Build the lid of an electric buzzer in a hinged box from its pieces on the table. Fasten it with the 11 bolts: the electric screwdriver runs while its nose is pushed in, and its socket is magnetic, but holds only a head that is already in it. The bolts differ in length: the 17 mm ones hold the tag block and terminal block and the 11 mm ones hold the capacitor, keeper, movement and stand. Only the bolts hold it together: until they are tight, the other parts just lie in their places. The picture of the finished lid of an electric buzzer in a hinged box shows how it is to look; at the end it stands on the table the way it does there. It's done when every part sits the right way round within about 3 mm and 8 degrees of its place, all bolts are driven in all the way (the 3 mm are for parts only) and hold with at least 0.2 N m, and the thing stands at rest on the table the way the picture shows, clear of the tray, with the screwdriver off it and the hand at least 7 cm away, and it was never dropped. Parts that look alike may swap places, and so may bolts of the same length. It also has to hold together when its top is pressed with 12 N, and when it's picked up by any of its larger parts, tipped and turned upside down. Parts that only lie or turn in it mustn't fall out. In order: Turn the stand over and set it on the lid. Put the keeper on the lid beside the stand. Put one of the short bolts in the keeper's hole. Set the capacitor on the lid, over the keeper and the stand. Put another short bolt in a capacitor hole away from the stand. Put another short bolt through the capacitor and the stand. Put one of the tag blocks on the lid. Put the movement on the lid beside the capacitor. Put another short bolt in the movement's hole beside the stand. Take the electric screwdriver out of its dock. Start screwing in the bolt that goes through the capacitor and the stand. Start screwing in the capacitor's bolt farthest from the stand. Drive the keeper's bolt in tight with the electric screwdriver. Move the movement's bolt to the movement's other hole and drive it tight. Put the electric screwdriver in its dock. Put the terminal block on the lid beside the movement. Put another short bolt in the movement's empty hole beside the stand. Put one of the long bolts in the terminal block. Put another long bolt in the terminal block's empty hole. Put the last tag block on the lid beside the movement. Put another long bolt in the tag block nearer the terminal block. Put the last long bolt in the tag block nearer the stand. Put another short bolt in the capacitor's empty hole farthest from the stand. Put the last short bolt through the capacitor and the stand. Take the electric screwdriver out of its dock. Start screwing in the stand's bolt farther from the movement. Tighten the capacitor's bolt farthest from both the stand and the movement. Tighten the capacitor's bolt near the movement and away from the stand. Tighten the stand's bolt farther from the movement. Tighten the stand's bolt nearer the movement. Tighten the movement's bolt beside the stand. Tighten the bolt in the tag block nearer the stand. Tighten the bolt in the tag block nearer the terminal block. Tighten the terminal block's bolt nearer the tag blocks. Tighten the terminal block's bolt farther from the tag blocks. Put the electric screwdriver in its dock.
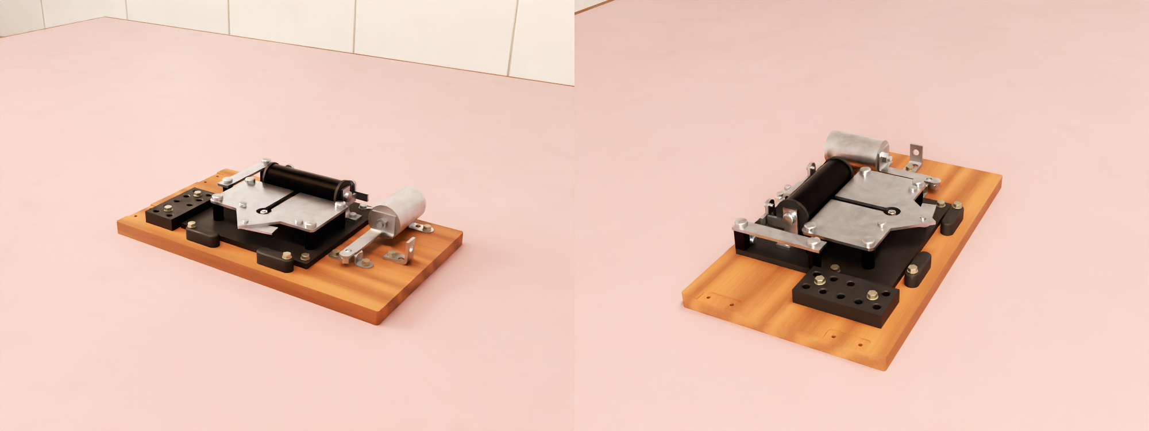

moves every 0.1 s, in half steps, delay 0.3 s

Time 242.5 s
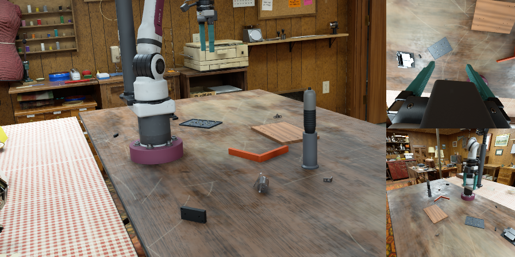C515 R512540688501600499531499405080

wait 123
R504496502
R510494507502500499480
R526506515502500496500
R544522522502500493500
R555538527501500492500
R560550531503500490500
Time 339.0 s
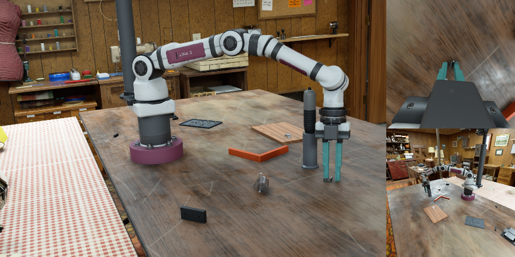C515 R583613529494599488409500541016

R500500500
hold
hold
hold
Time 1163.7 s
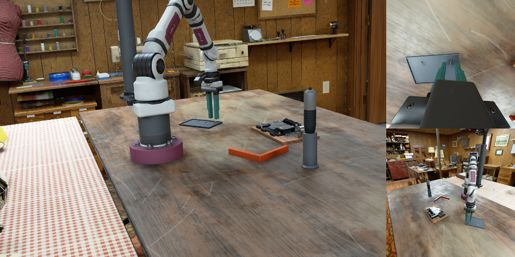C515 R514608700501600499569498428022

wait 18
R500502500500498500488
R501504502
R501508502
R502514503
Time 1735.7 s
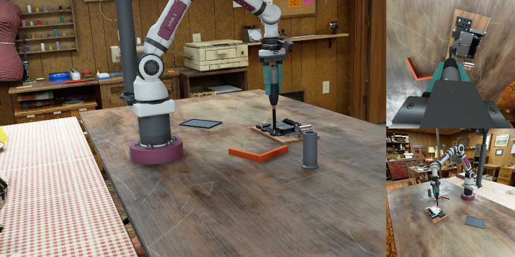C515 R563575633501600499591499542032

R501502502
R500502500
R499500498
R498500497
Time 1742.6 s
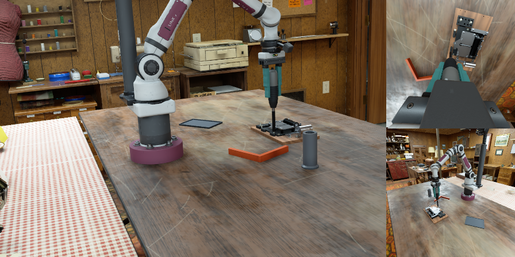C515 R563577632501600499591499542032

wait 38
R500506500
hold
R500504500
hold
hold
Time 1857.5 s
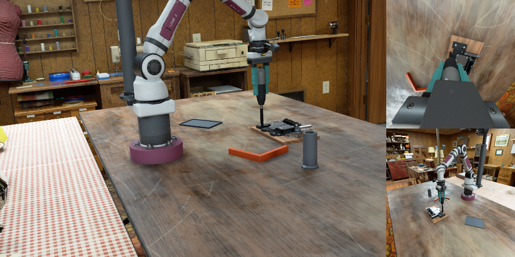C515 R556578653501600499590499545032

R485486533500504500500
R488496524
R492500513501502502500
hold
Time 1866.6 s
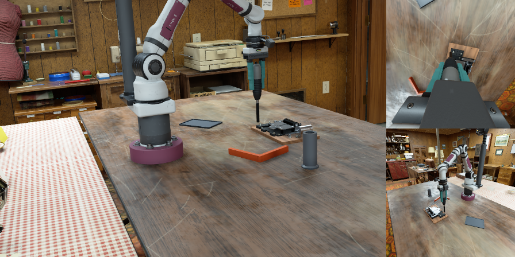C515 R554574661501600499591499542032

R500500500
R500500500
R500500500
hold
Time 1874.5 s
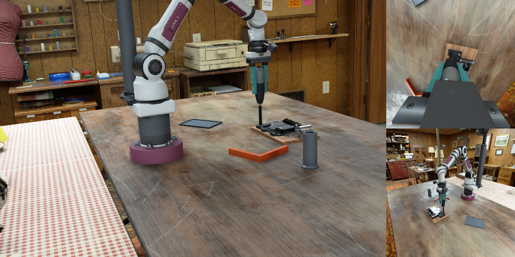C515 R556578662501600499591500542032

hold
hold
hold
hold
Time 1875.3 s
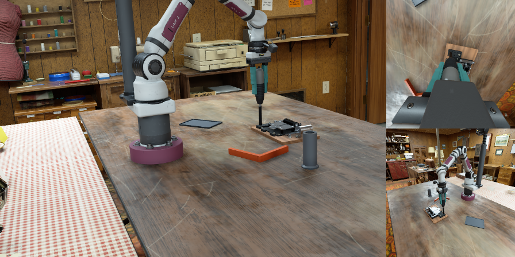C515 R556579662501600499591500542032

hold
hold
hold
hold
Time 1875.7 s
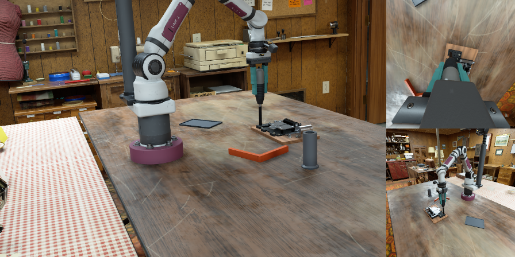C515 R556579662501600500591500542032

hold
hold
hold
hold
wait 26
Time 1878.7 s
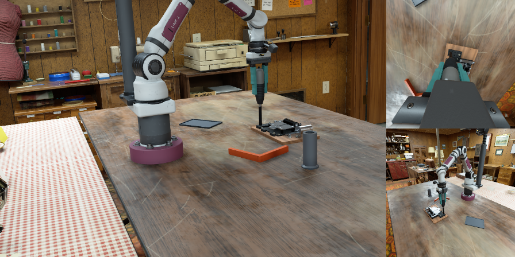C515 R556579662501600500591500542032

hold
hold
hold
hold
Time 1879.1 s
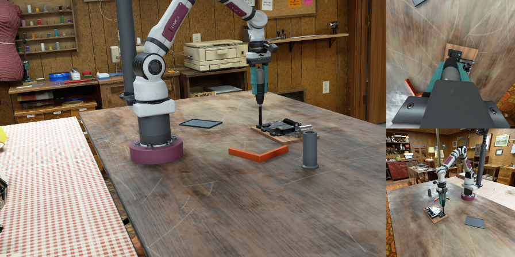C515 R556579662501600500591500542032

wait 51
R500502500
R500496497
R500496497500498497500
R500496500499494498500
R501496502
R502494499
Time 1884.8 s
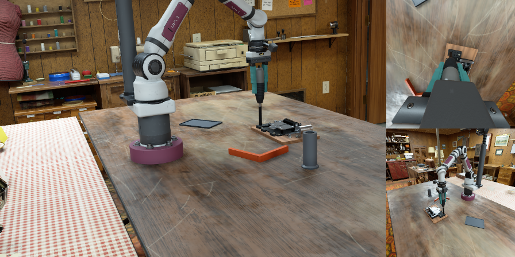C515 R556578662501600500591499542032

R500490497
R502486499
R511482505
R520480510500502500500
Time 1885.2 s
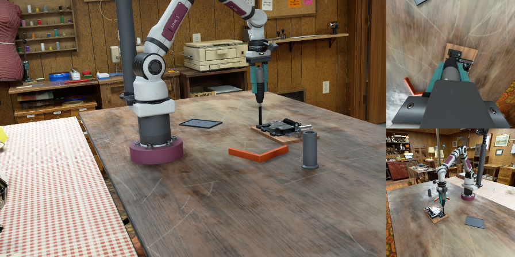C515 R556578662501600500590499544032

R523486511500504500500
R520494507500504500500
R512498503502504499500
hold
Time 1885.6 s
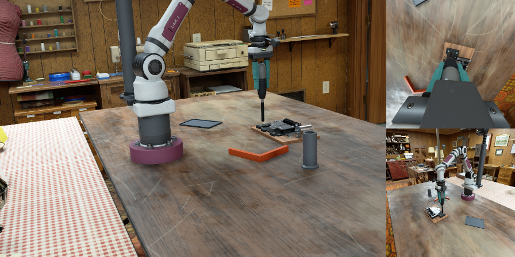C515 R558574663501600499590499544032

hold
hold
hold
hold
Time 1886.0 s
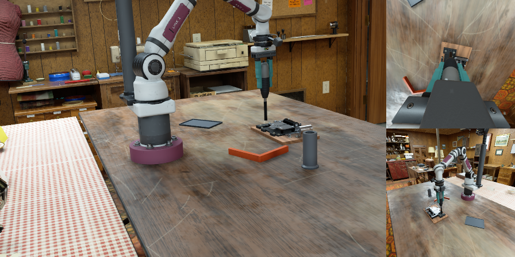C515 R561574664502600500591499541032

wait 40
R508496504
R517496510
R517502510
R512508506
R507506502
R503504500
hold
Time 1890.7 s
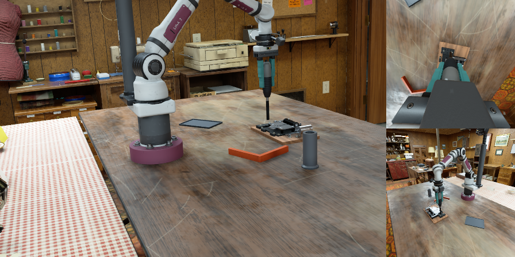C515 R563574665501600499591499541032

hold
hold
hold
hold
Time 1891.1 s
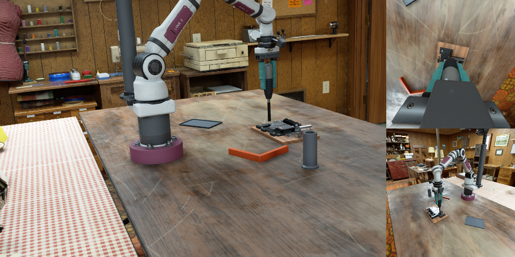C515 R564575665502600500591499541032

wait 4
R500500497
hold
R500500500
R498502501
hold
hold
R499500498
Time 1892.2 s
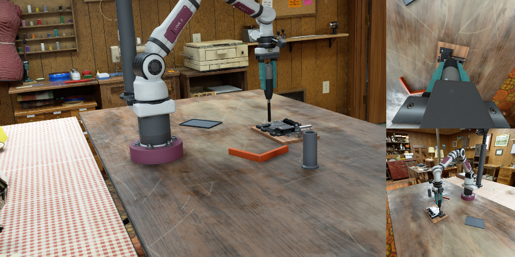C515 R564576665502600500591499541032

hold
R499502498
R499502498498500501500
R499504498
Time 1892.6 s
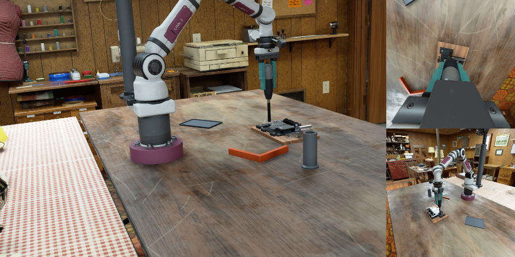C515 R564576665502600500591498541032

hold
hold
hold
hold
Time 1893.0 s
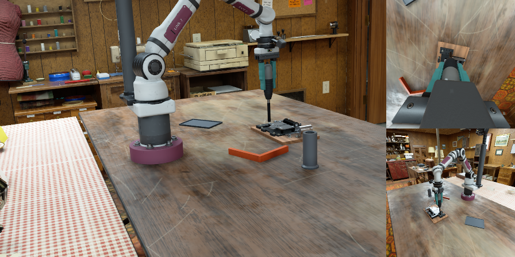C515 R564576665502600500591498541032

hold
hold
hold
hold
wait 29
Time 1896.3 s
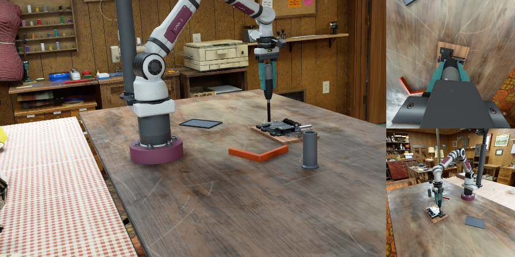C515 R564576665502600500591499541032

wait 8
R500504497
hold
R500506500
hold
R501506502
hold
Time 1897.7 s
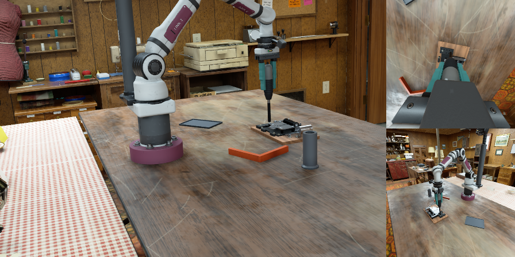C515 R564576665502600499591499541032

hold
hold
hold
hold
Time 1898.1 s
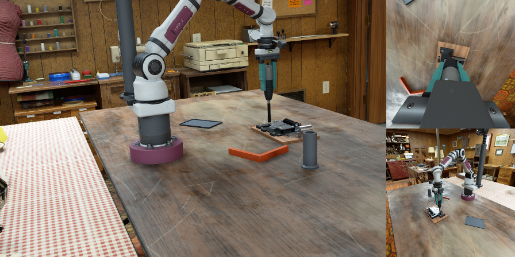C515 R564576665501600499591499541032

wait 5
R500504500
R500506500
hold
R500506500
hold
R500506500
R500506500
hold
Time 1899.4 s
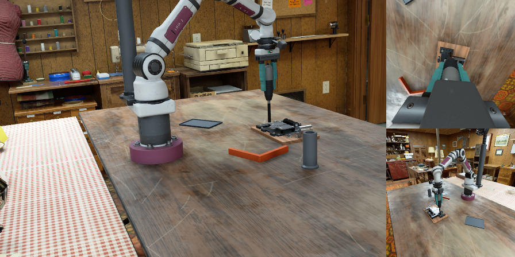C515 R564577665501600499591499542032

hold
R499504498
hold
R500506500
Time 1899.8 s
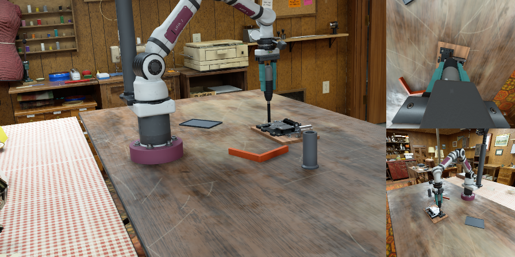C515 R564577665501600499591499541032

hold
R500506500
hold
R500508500
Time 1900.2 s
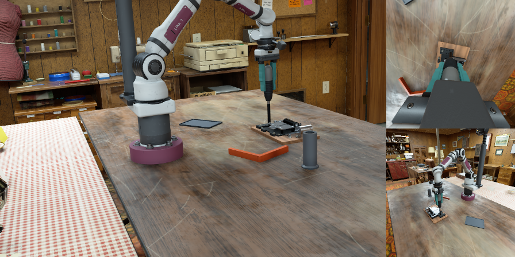C515 R564577665501600500591499541032

hold
hold
hold
R499506498
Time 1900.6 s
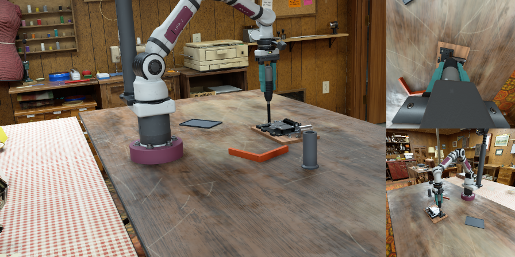C515 R564577665501600499591499541032

hold
hold
hold
hold
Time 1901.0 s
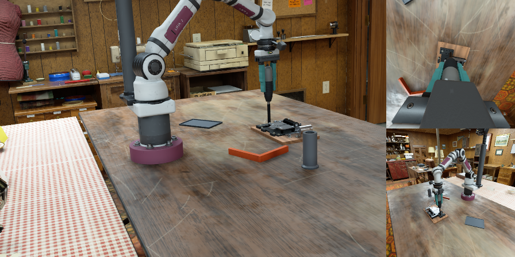C515 R564578665501600499591499541032

R500508500
hold
R500508500
hold
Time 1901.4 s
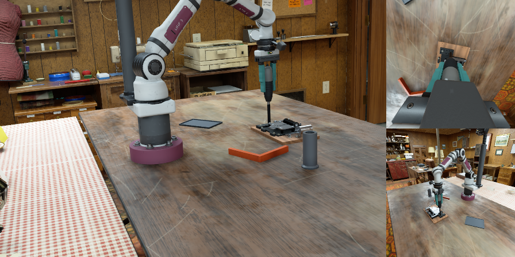C515 R564578665502600500591499541032

hold
hold
R500508500
hold
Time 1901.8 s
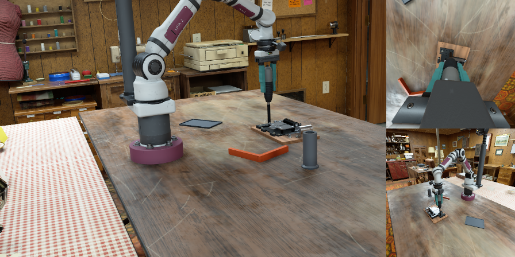C515 R564578665501600499591499541032

hold
R499508498
hold
hold
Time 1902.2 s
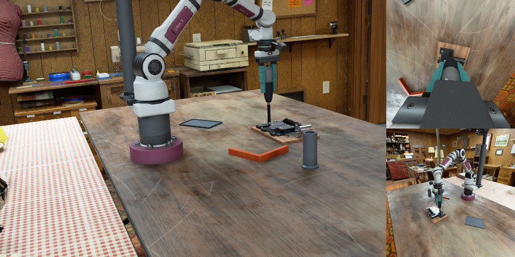C515 R564578665501600499591499541032

R500508500
hold
R500508500
hold
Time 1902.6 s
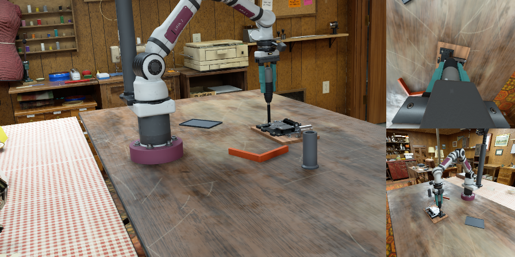C515 R564579665502600500591499541032

hold
hold
hold
hold
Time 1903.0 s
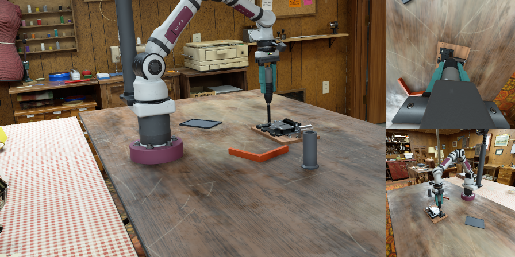C515 R564579665501600499591499541032

hold
hold
hold
hold
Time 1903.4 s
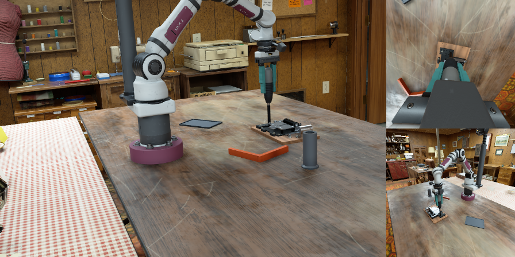C515 R564579665501600499591499541032

hold
hold
hold
hold
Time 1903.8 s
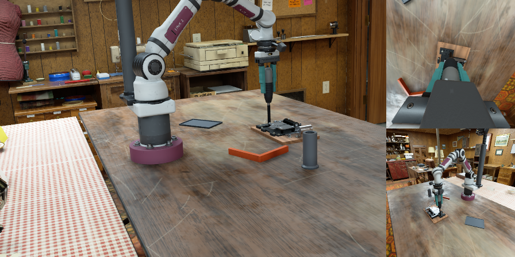C515 R564579665501600499591499541032

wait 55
R500504500
R500498500
R500494500500498500500
R500496500500494500500
R500496500500494500500
R500494500500496500500
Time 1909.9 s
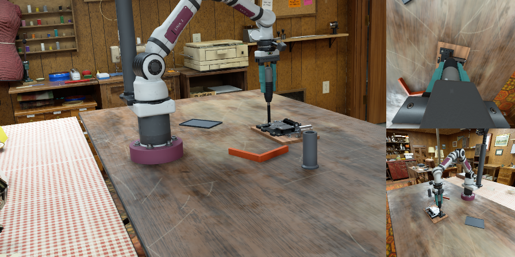C515 R564578665501600499591499542032

hold
R500492500
R500484497
R502470489500504500500
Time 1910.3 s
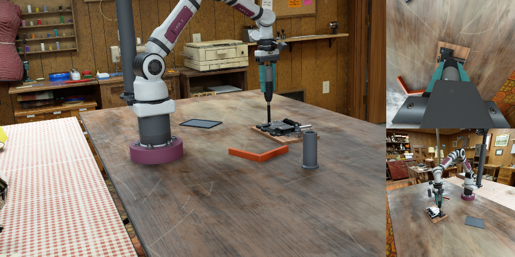C515 R564578665501600500589499545032

R505464469500510500500
R507464445500516500500
R508466427498522501500
R507468418498526501500
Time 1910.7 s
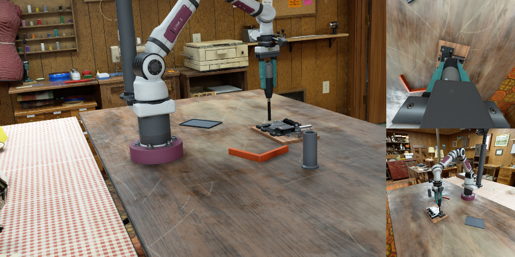C515 R564573663502600500590499543032

R507472415498526501500
R509474414498526501500
R510476416497528500500
R510480416497528500500
